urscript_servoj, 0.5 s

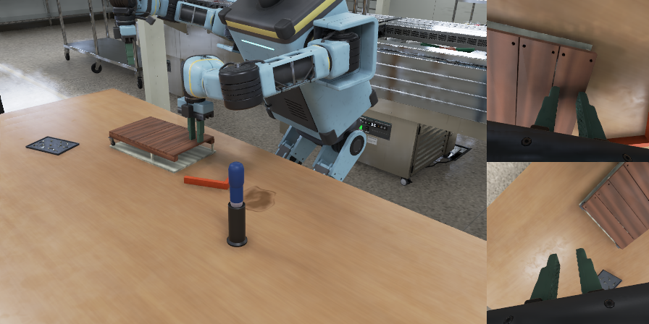R joints 136 73 -90 112 -79 103 -125, 435 -389 255, 0 0 -100, 24 97 0, 24. L joints 113 7 -97 108 -100 85 -60, 373 -41 70, 3 1 -100, -30 95 0, 24. Torso joints 380. Base. Camera 963 1119 619, -50 -75 -44, -83 55 0
servoj([2.3730, 1.2683, -1.5704, 1.9563, -1.3786, 1.8035, -2.1860]) # right
rq_move(199) # right
servoj([1.9752, 0.1167, -1.6972, 1.8814, -1.7373, 1.4850, -1.0558]) # left
rq_move(199) # left
set_torso([0.380])
set_base([0.000, 0.000, 0.0000])

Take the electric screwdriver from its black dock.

servoj([1.9950, 0.1191, -1.6778, 1.8898, -1.7117, 1.5035, -1.0542]) # left
set_base([0.000, 0.000, -0.0003])
